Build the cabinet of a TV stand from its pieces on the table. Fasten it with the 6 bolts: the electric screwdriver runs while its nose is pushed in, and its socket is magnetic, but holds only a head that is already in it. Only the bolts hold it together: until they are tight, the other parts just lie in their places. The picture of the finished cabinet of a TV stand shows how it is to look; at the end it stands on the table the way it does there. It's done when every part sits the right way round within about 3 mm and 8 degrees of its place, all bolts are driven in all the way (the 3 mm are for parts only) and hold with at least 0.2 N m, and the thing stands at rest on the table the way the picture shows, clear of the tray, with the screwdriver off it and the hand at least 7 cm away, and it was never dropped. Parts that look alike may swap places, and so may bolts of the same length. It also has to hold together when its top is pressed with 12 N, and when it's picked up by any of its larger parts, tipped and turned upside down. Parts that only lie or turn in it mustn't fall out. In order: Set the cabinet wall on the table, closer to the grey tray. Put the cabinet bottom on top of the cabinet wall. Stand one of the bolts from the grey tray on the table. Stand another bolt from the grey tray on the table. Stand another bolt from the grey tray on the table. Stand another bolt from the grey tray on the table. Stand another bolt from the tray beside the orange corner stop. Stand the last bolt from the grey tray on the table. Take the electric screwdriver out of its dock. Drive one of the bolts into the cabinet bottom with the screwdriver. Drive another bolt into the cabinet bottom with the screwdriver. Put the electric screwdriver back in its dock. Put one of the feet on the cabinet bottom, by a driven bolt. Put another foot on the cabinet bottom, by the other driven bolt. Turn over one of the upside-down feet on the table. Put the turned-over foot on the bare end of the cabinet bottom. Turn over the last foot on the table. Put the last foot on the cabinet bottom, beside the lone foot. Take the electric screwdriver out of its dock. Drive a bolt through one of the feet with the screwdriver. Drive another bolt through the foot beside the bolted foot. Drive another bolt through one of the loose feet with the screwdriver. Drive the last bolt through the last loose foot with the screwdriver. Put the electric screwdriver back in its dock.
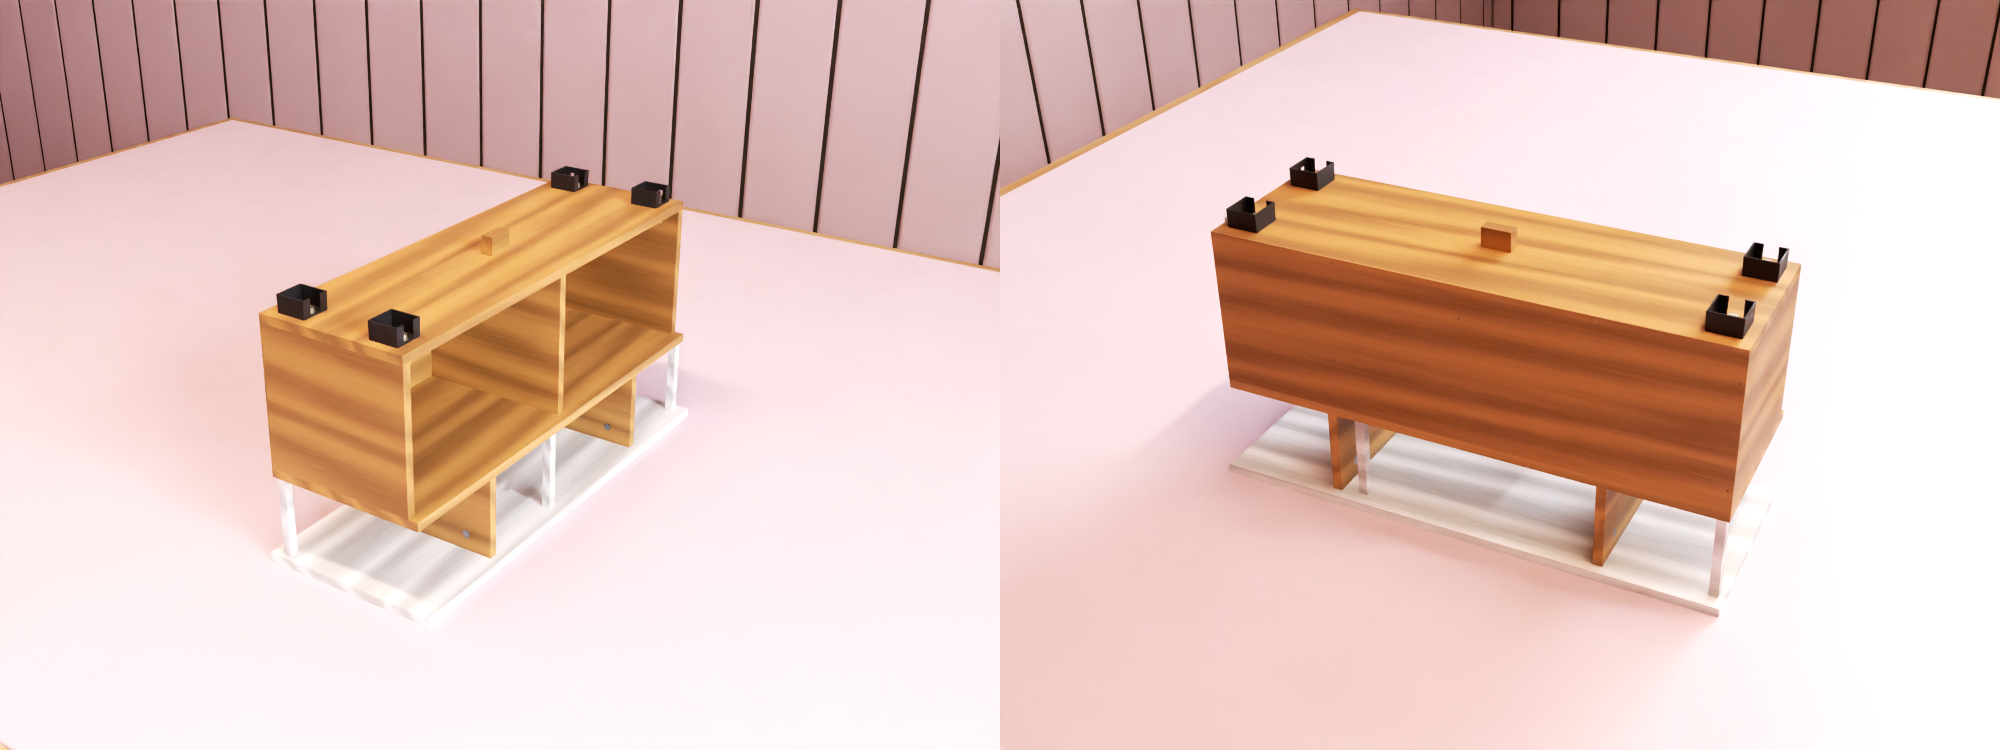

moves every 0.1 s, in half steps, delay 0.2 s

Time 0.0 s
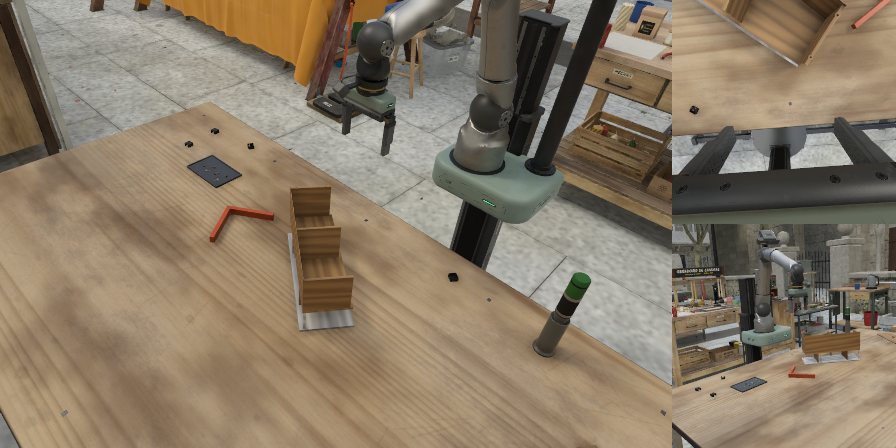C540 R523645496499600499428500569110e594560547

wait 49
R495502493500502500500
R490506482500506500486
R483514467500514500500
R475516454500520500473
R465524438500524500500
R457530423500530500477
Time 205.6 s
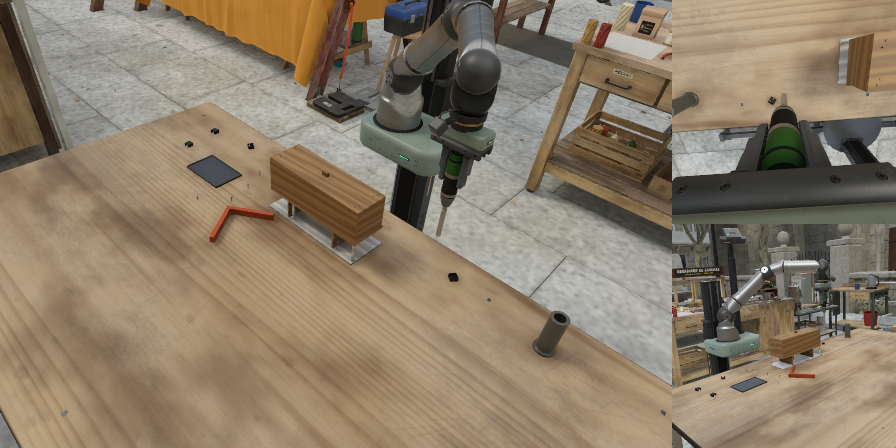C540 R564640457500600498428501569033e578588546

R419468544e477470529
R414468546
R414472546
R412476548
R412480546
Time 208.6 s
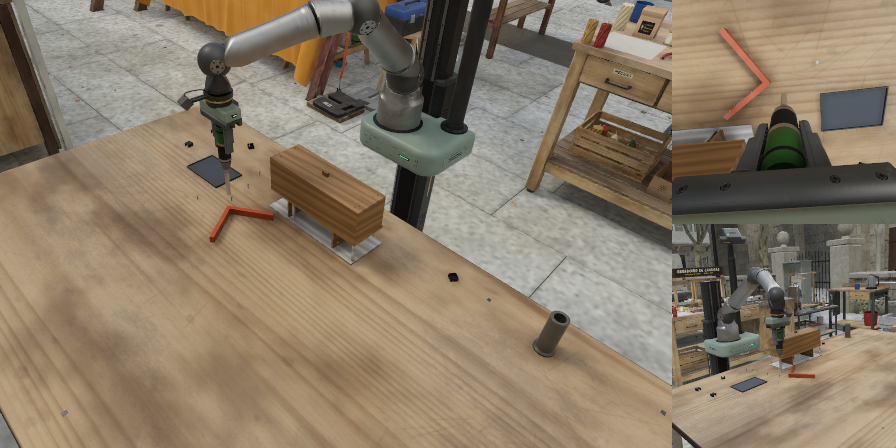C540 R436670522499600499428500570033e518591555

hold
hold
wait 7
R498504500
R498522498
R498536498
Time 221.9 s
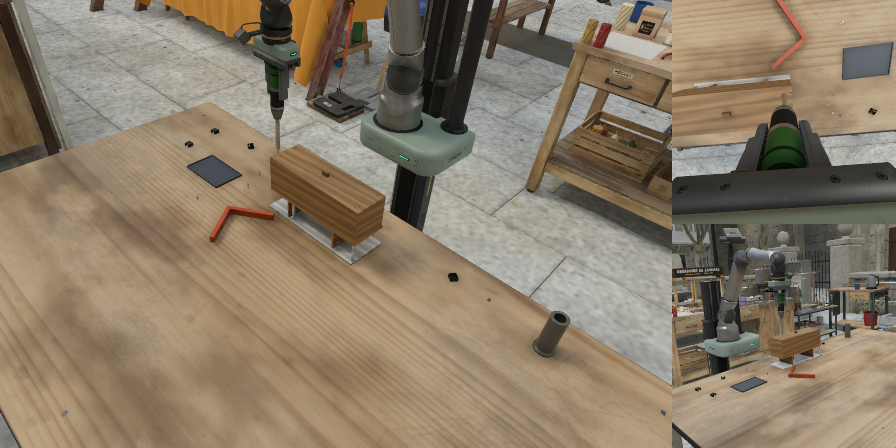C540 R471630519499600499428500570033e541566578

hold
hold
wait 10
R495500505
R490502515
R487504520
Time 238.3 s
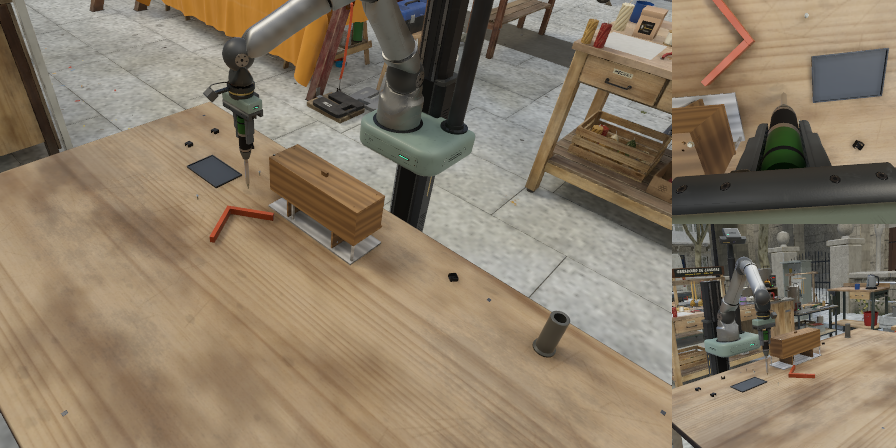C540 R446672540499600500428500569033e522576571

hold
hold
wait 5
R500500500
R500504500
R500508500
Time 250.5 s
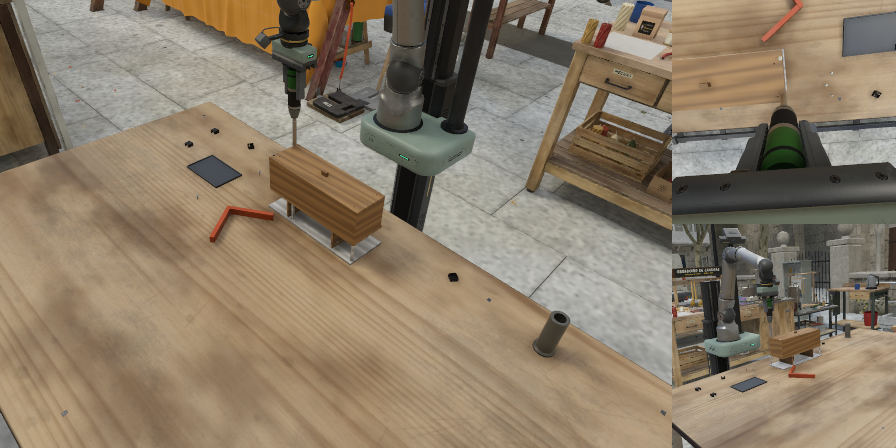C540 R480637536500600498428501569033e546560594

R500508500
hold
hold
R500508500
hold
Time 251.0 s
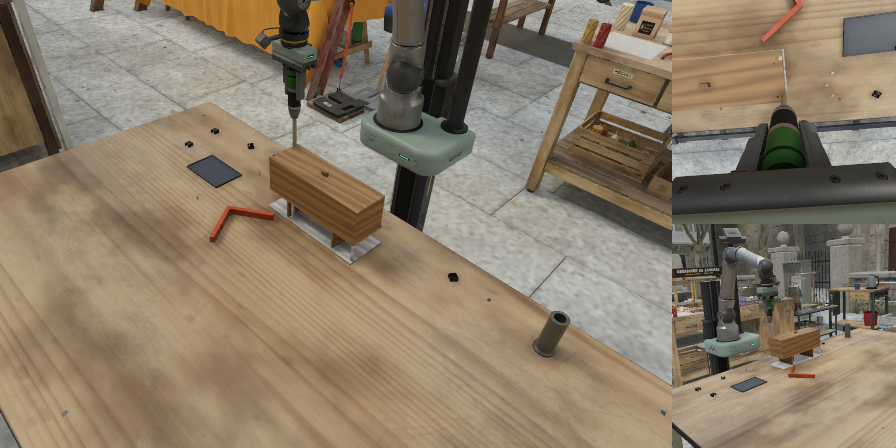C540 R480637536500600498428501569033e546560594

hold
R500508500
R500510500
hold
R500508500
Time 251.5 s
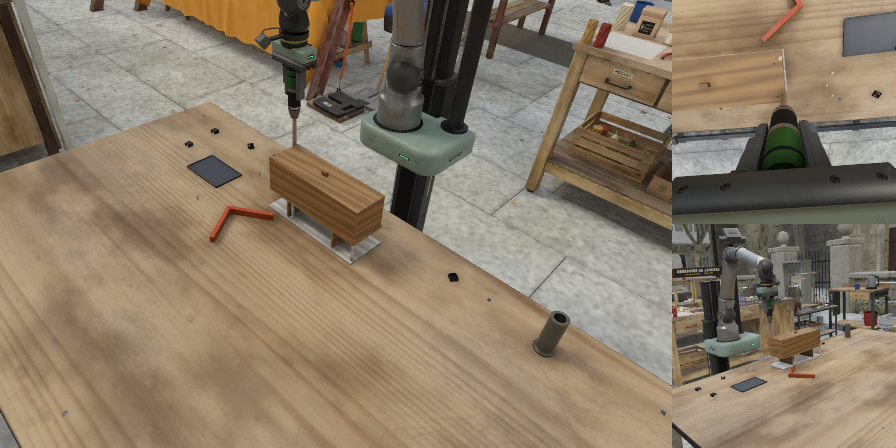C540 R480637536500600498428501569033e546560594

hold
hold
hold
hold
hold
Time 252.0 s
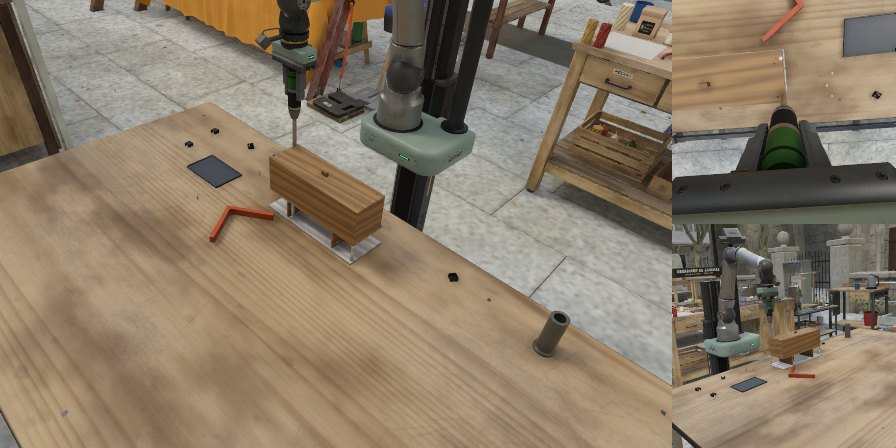C540 R480637536500600499427501569033e546560594

hold
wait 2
R500504502500498500500
R497496504500488502500
R495490505502484502500
R495492505502490502500
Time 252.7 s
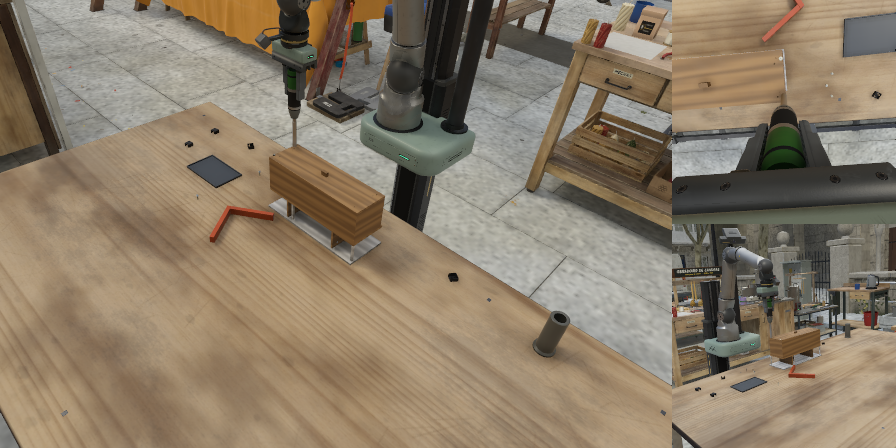C540 R480637536500600498427501568033e546560595

hold
hold
hold
hold
hold
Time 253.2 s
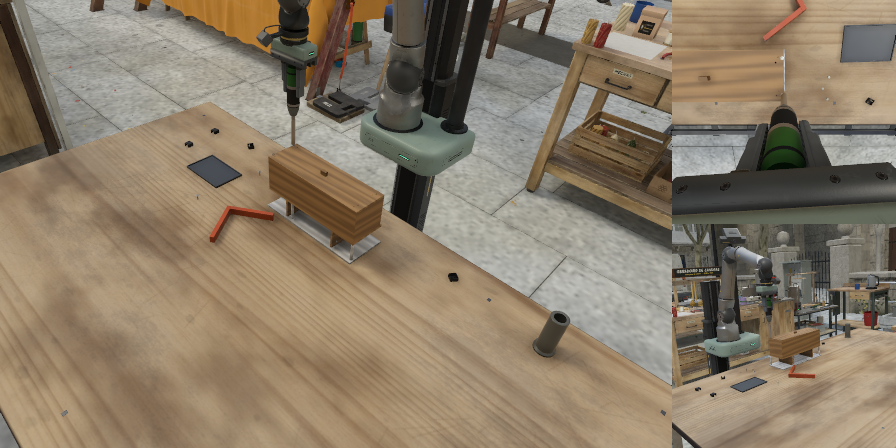C540 R480636537499600499422500563033e546559595

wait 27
R500496500
R500494500
R500490500
R500488502
R500482502
R500478500
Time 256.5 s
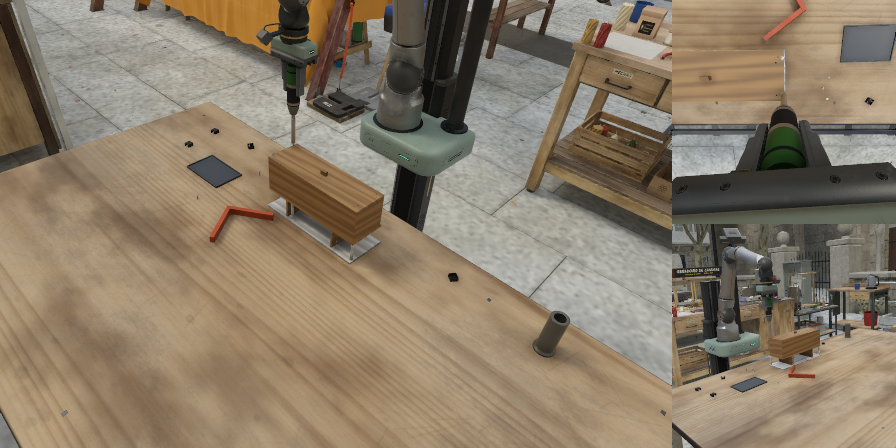C540 R480634537499600499422500563033e546559595

R500480500
R502482500
R502484500
R500486498
hold
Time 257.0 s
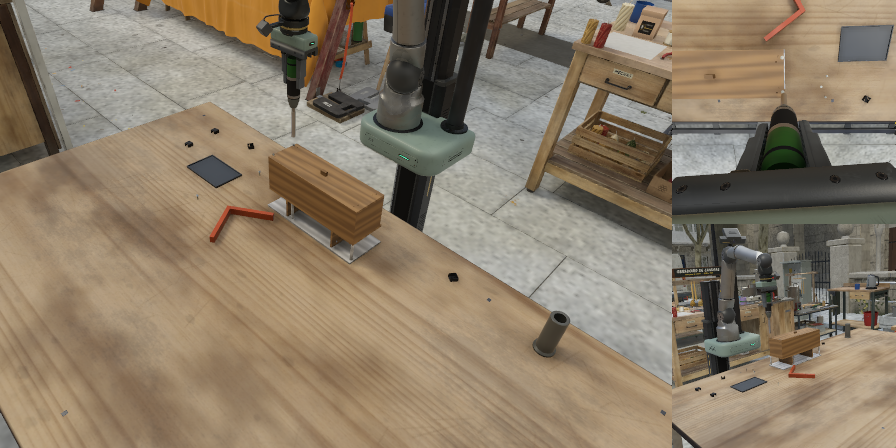C540 R480629537499600499422500563033e547559596

hold
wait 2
B500501500
B500507500
B500518500
B500531500
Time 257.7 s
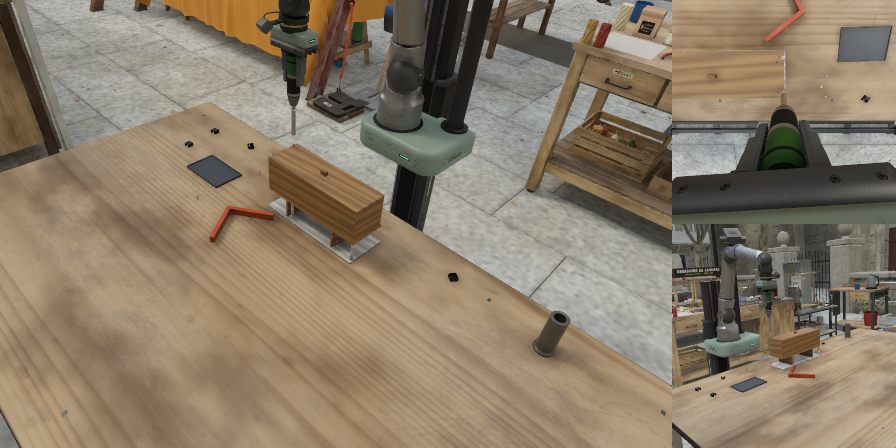C540 R480628536499600499422500563033e547559596

B500542500
B500551500
B500557499
B500560499
B500561500
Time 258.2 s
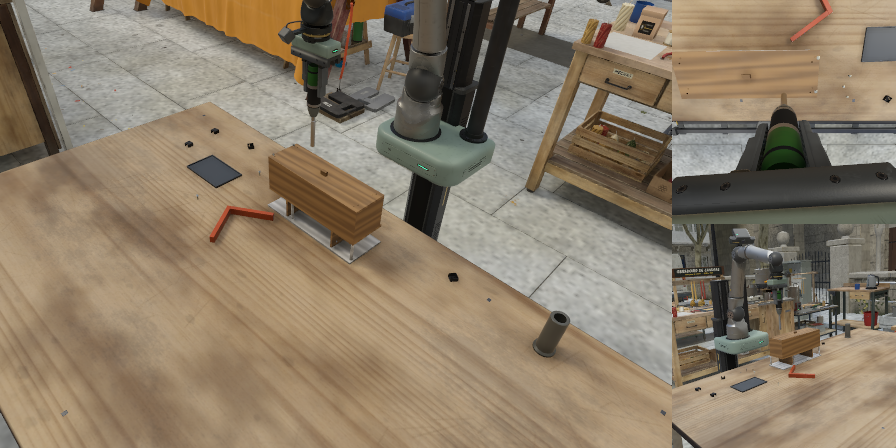C540 R495628521499600499422500563033e560559583

B500559500
B499554500
B499547500
B500537500
B500526499
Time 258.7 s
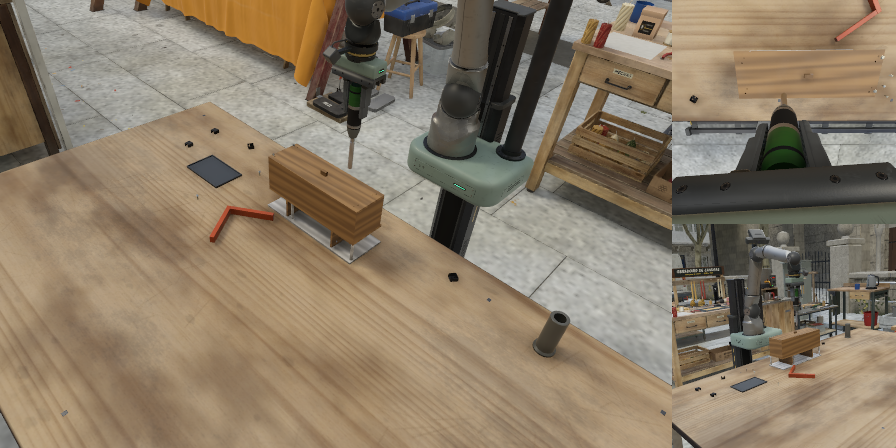C540 R519628499499600499423500563033e584559560

B500513499
hold
hold
R500498502
hold
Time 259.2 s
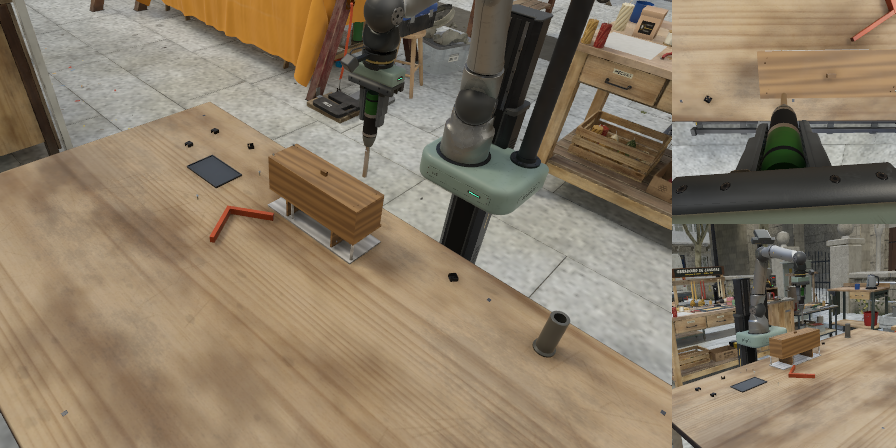C540 R525628492499600499423500563033e593559552

hold
hold
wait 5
R507498495
R516496486
R530496476
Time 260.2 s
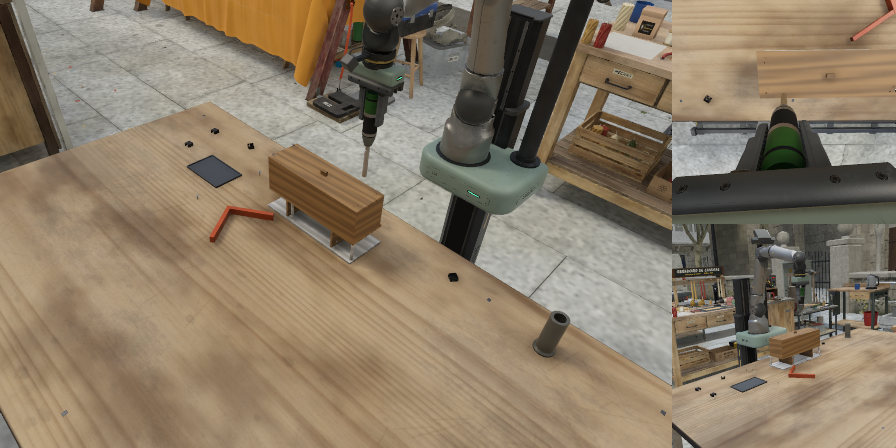C540 R525628492499600499423500563033e592559552

R542498466
R555500454500502500500
R567504445
R574508438
R575510434500502500500
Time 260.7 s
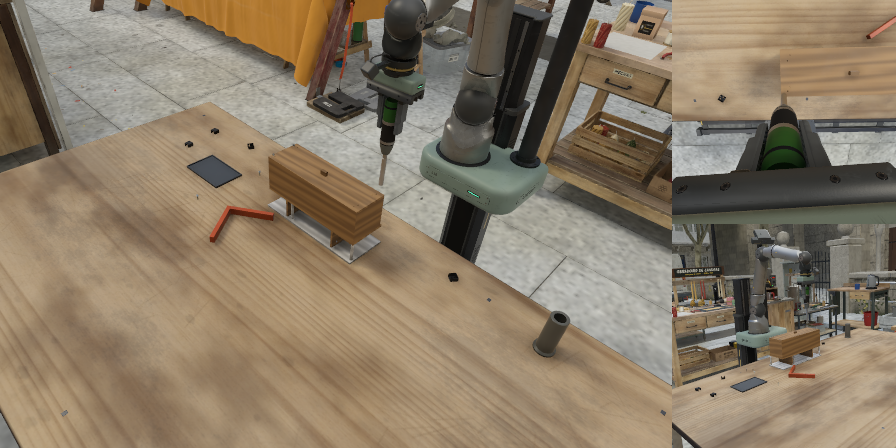C540 R536629483499600499423500564033e594559551

R577512433
R578512435
R576512435498502500500
R576514435
R578514435500502498500
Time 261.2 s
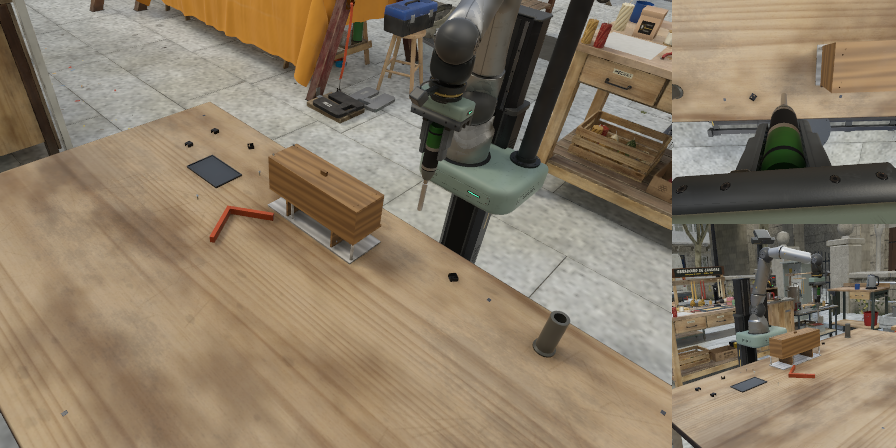C540 R558632464499600499424500565033e597560546

R576512435
R577512433
R576514435500502500500
R574516436
R574516436498502500500
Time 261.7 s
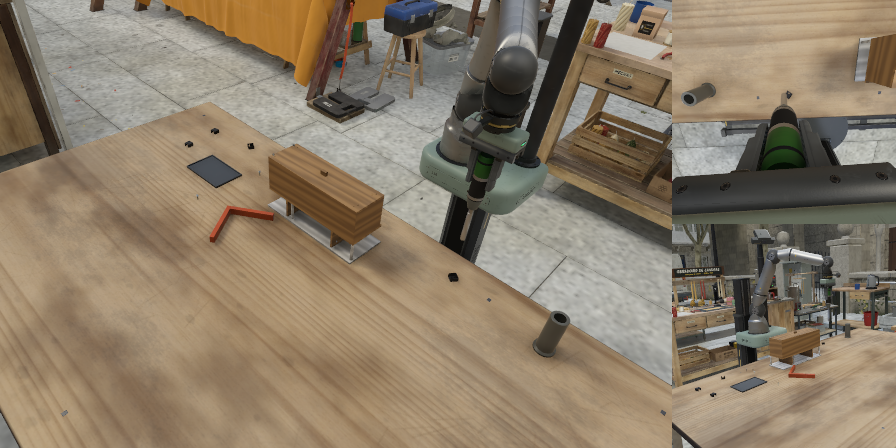C540 R580636446499600499425500566033e600564534

R576514437
R576514437
R575514434500502500500
R576512435e533542440
R576512439
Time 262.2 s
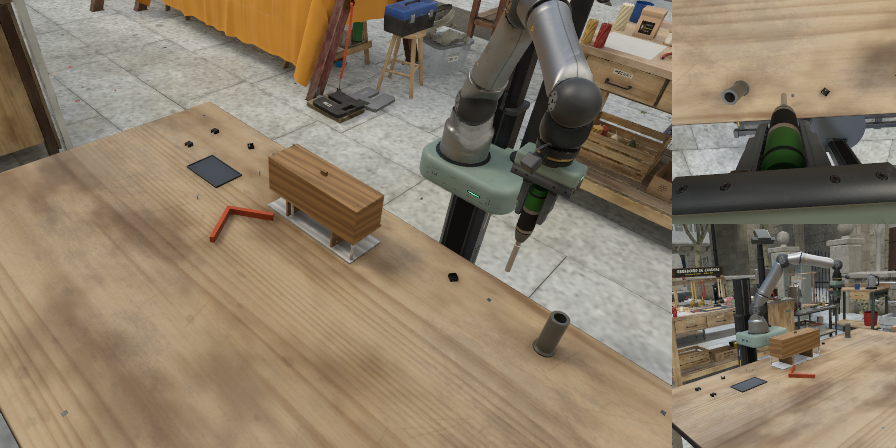C540 R601641428499600499426500568033e604571519

R573512442498502500500
R558510448
R546508460
R530504472500500500500
R519502483
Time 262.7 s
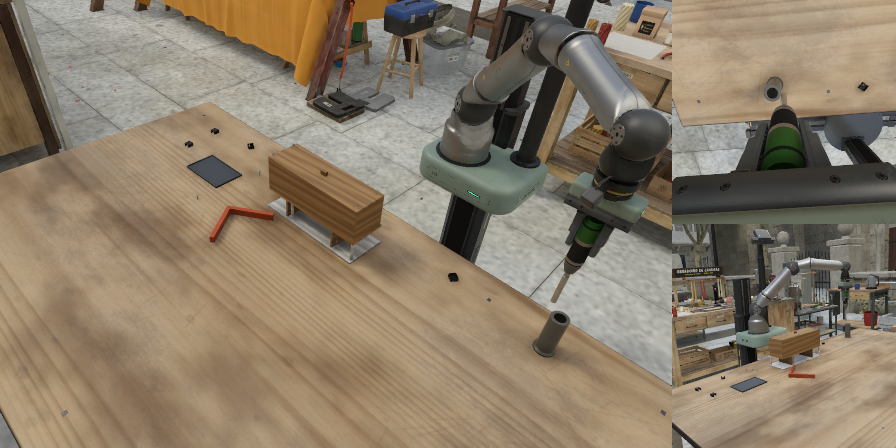C540 R620645412499600499427500569033e613583504

R509500491
hold
hold
hold
hold
hold
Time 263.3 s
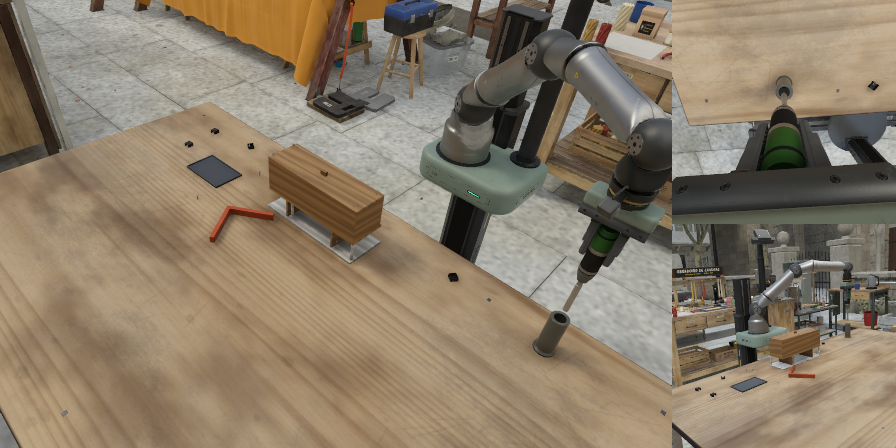C540 R623645408499600499428500569033e615589499

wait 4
R500502502
R500506502
R500514500
R500524500
R500536500
R500544500
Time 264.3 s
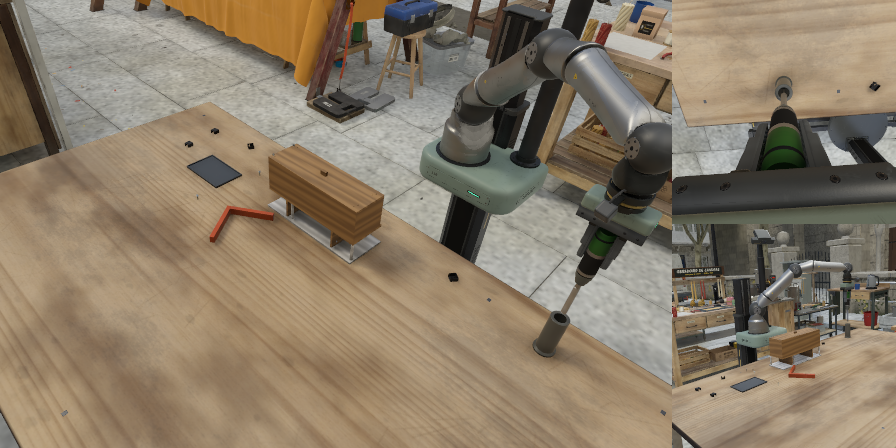C540 R623648409499600499428500569033e615589499

R500552500
R498556502
R498552502
R500542500
R502530500
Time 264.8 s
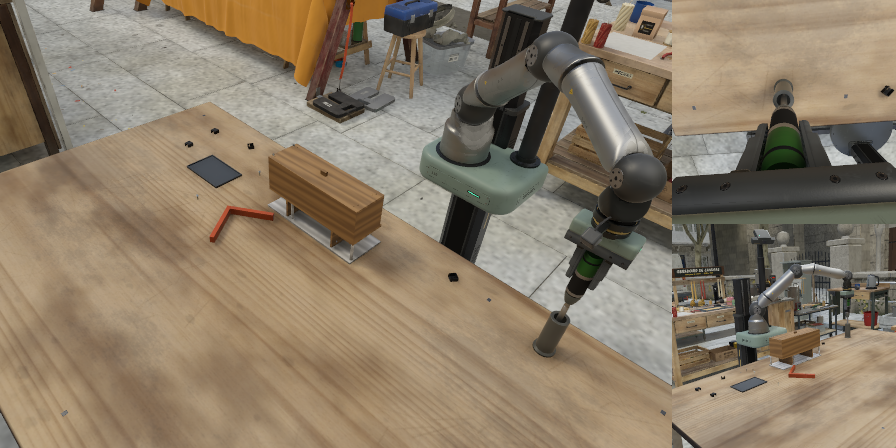C540 R623662409499600499428500569033e615590498

R502518500
R500508500
hold
hold
hold
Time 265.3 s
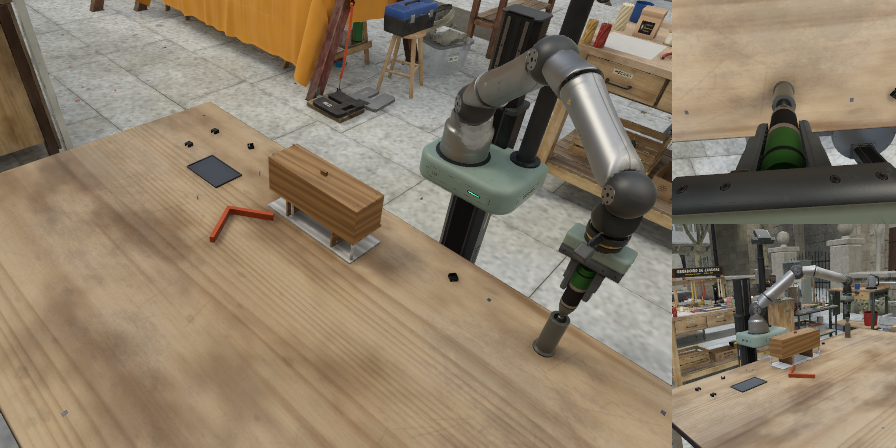C540 R623669409499600499428500569033e615591497

hold
R500512500
R500530500
R500540500
R500526500
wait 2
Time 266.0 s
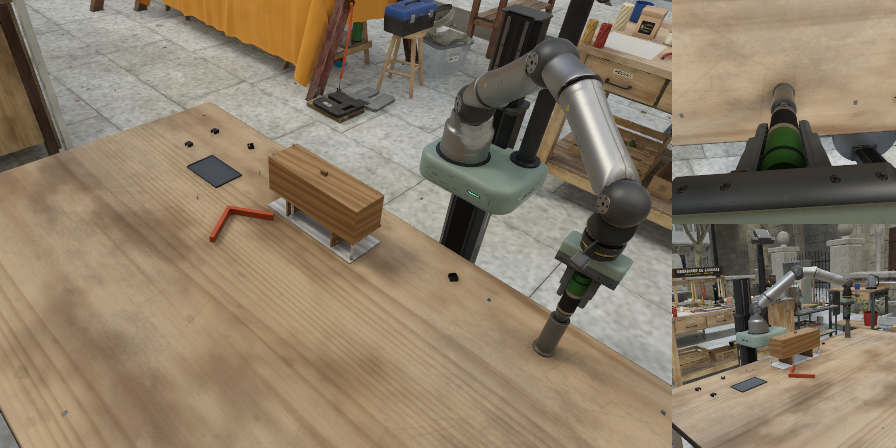C540 R623675408499600499428500569033e615592496

hold
R502502500500500500523
hold
hold
hold
hold
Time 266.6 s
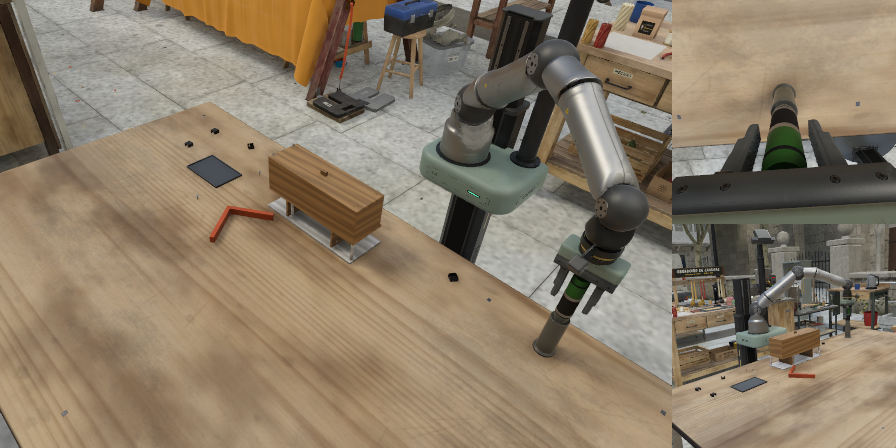C540 R623676408499600499427500569056e615593495

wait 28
R500496500
R498490500
R498478500
R498464500
R497450504
R495438507502498500503
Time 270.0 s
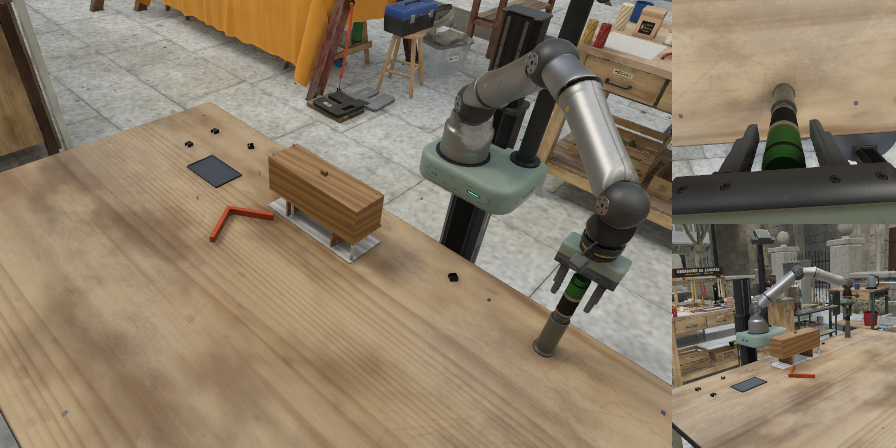C540 R623673408499600499428500569056e615592496

R487434516500492500500
R480444527500486500492
R470460538500478500500
R461484547502474500496
R453510556502470500500
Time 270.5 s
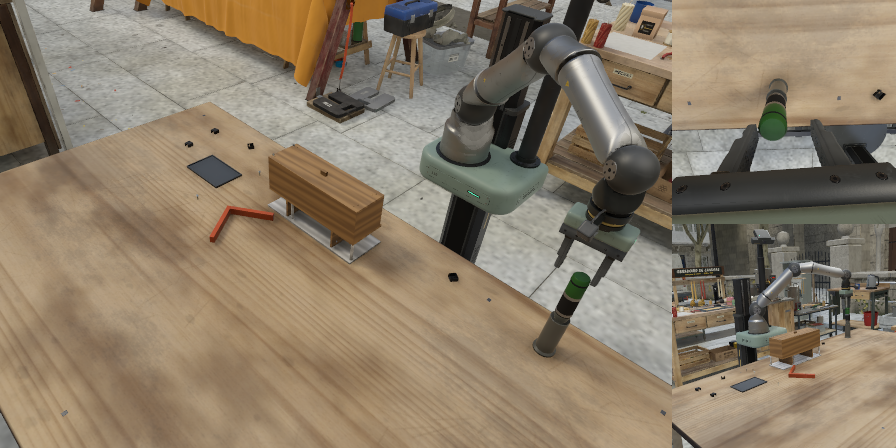C540 R620658412499600499424500564051e613585502

R451532559500468500495
R451548557500468500500
R451560555500470500496
R454568554500470500500
R456570552500472500497
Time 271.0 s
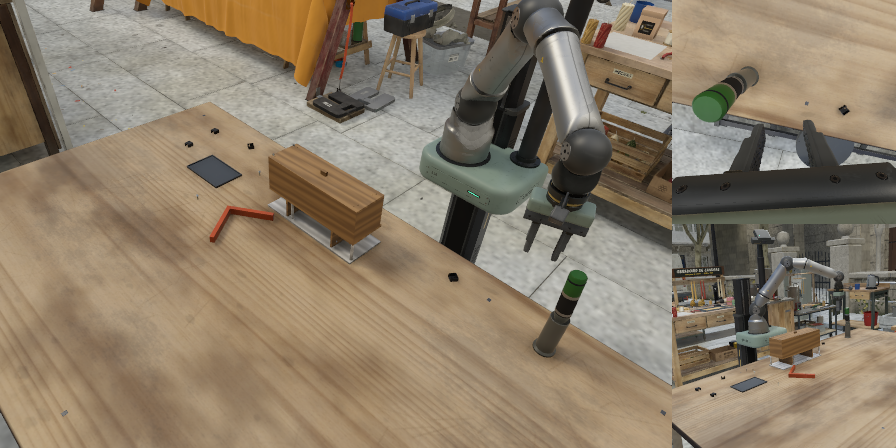C540 R608662427499600499408500540042e606575513

R458570552502472500500
R456570552502472500500
R456570552500472500500
R456572552500472500500e480502499
R460568549500474500500
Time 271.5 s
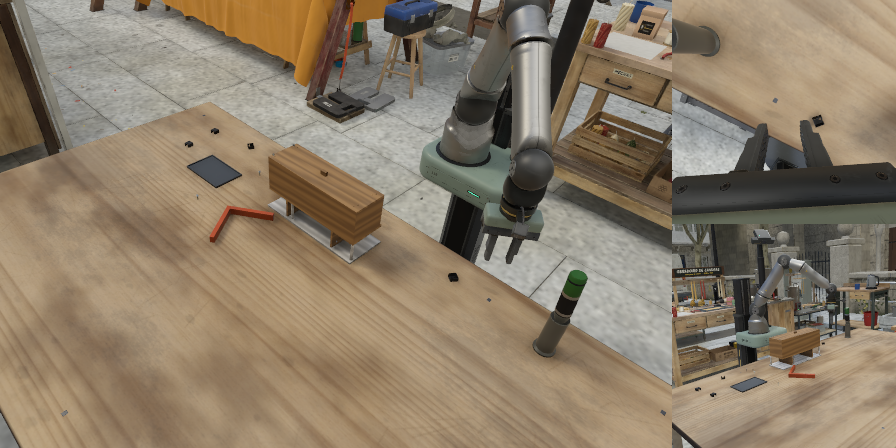C540 R595682442500600499401500513035e599573517

R464564541500476500500
R471556534500480500500
R480546527500486500500
R487532518500490500500
R490522511
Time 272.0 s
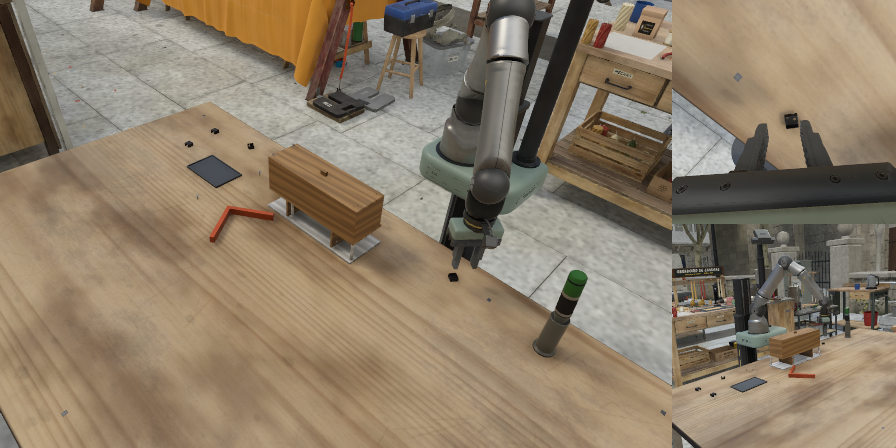C540 R585699454500600499400500490035e593575515

R493512505
R498504502500500502500
hold
hold
hold
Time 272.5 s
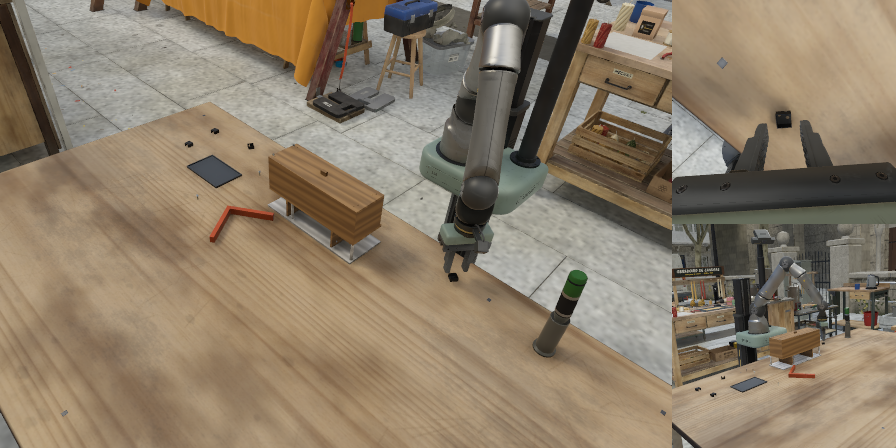C540 R582706457500600499401500484035e591577513

hold
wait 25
R500512498
R500534498500500498500e501518478
R500544500
R500530500
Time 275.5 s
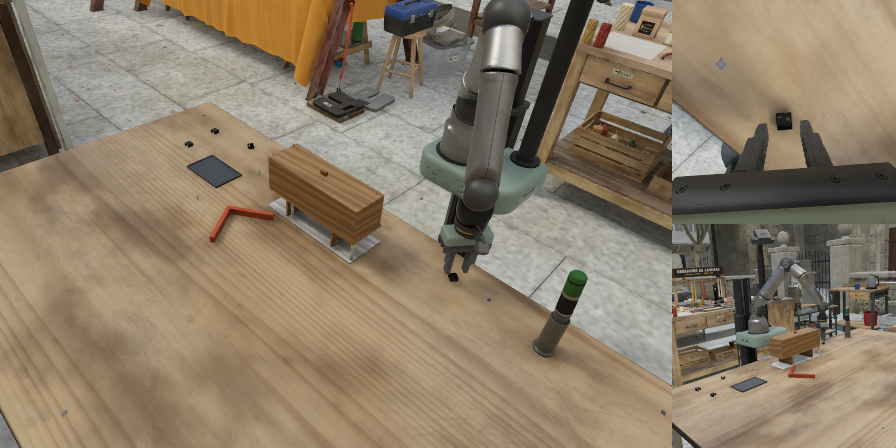C540 R582708457500600499401500484035e591577512

hold
hold
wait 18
R500502500
R500504500498500502500
hold
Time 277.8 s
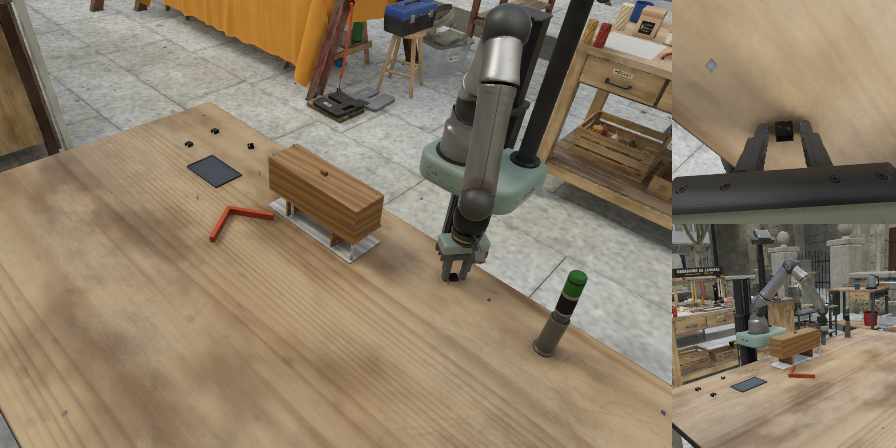C540 R582713457500600499401500484035e591581508

R500502500
hold
R500502500500500500497
hold
R498502500500500500497
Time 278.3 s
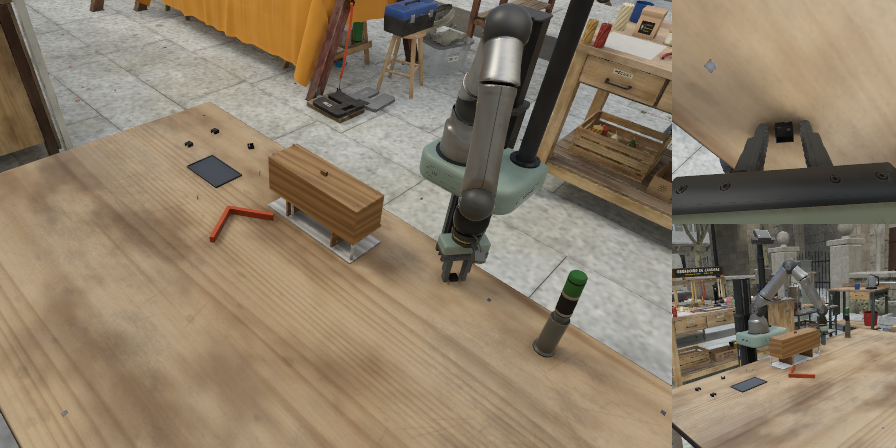C540 R582713457500600498401500484035e591581508

hold
R498502500500500500497
hold
R500502500500500502497
hold
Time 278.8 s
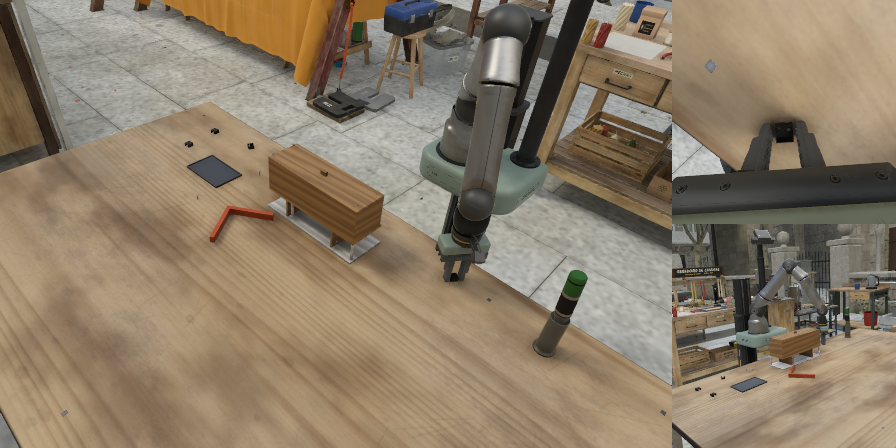C540 R582713457500600498401500484026e591581508

R500502500500500500497
hold
R500502500500500500497
hold
R500502500500500500497
R500504500
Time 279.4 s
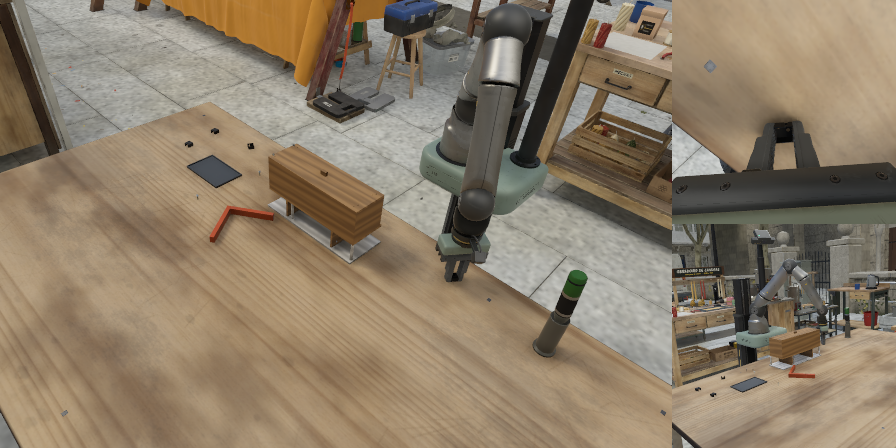C540 R582713457500600498401500484019e591581508

hold
hold
R500502500
hold
hold
R500504500
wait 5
Re484502502
hold
hold
hold
hold
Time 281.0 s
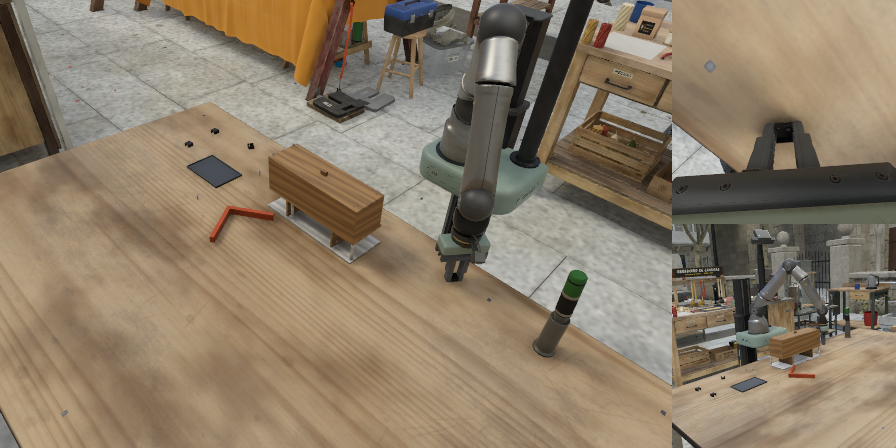C540 R582713457500600498401500484019e589581509

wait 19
R500502500
R500500500
R500494500
R500488500
R497476504502502500500
R493464505502506500500
R484452512500512500500
R475444520500518500500
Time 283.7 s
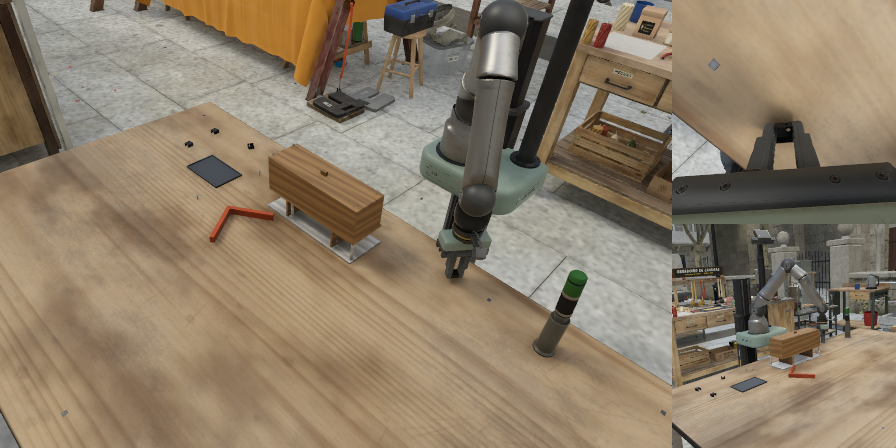C540 R582709457500600499401500485019e589579511

R463438531500526500500
R452436537500536500500
R443436544500540500500
R439436545502544500500
R434436547502546498500
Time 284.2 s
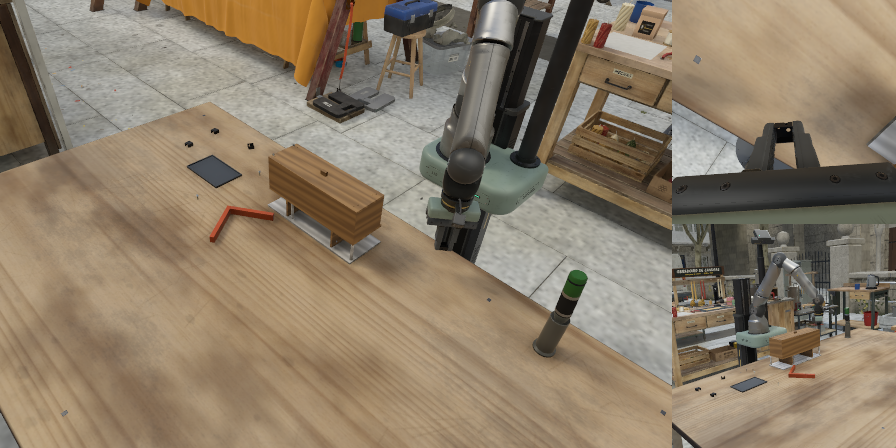C540 R572693465499600498401499510019e590570524

R434438547500546500500
R434438547500546500500
R434438549502546500500
R432446550502546500500
R432452552500548500500
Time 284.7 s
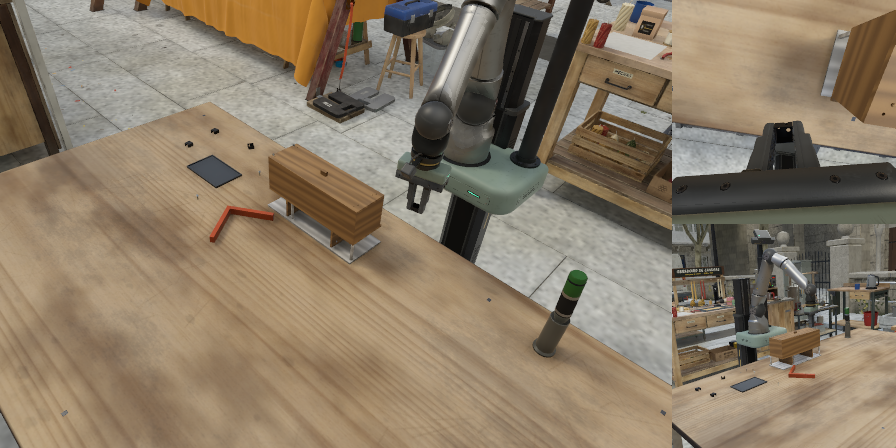C540 R554675478499600499415500552019e591563539

R429464556500552500500
R424476559500554500500
R420484559500556500500
R420492563502556500500
R420498563502556500500
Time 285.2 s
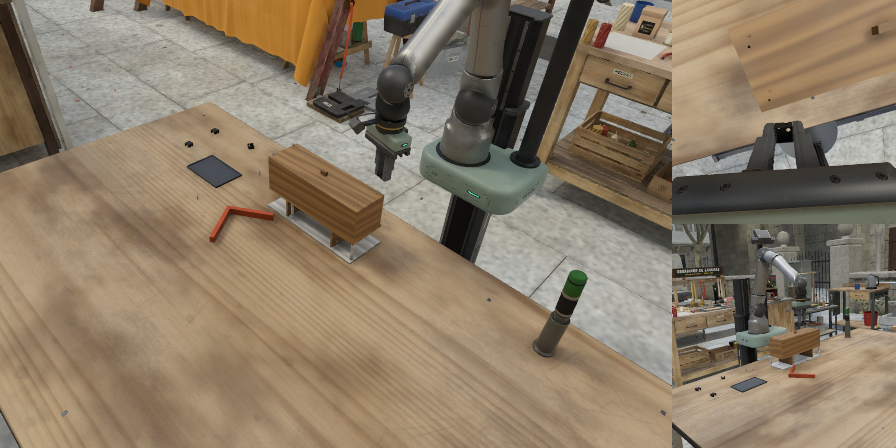C540 R533664494499600499450500587019e590560548

R418500561500558502500
R418500561500558502500
R418500561500558500500
R418502561500558500500
R418502561502558500500
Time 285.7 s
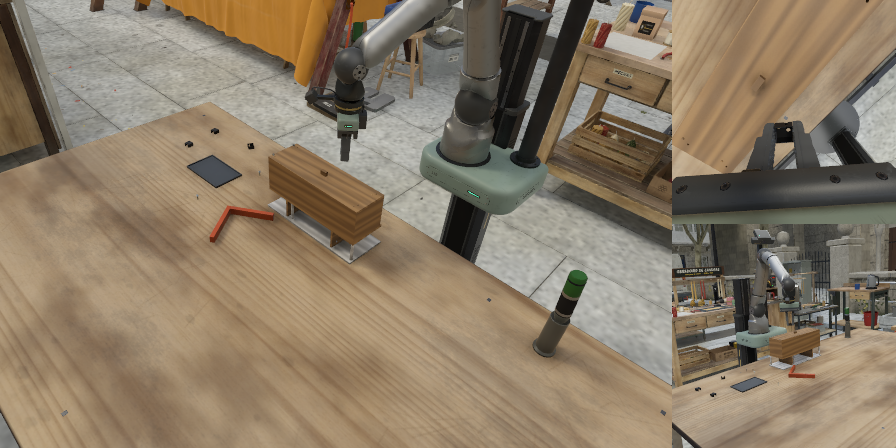C540 R511663511499600500504500600019e583562547

R420500559502556500500
R423502557500552502500
R434502551500546502500
R448502539500536502500
R464504525500526500500
